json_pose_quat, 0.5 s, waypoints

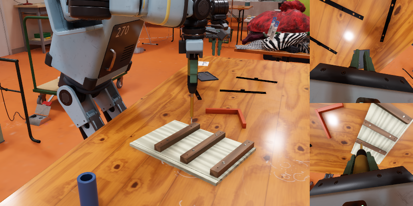R 463 -236 198, 1 1 -100, 35 -94 0, 32. L 405 313 158, 0 0 -100, -94 -35 0, 14. Base. Camera 730 -1104 471, -39 84 -37, 91 41 -2
{"right": {"position": [0.463, -0.236, 0.198], "rotation": [0.002, -0.984, -0.177, -0.005], "gripper": 0.032}, "left": {"position": [0.405, 0.313, 0.158], "rotation": [0.001, 0.822, -0.569, 0.000], "gripper": 0.014}, "base": [0.000, 0.000, 0.000]}

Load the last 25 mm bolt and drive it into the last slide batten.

{"right": {"position": [0.463, -0.238, 0.186], "gripper": 0.000}}
